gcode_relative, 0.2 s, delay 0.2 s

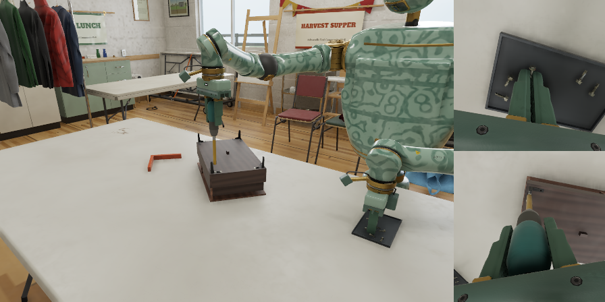R 633 -363 274, 1 0 -100, -22 -98 0, 34. L 491 84 15, 0 0 -100, -99 -10 0, 2. Base. Camera 1269 240 515, -70 -61 -36, -65 76 -1

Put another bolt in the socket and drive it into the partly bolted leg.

T1 G91 G1 X-9.7 Y8.2 Z12.9 A2.8 B0.0 C-4.3 S0.0
T2 G91 G1 X0.1 Y-10.8 Z17.2 A-2.5 B-0.2 C-1.0 S0.5
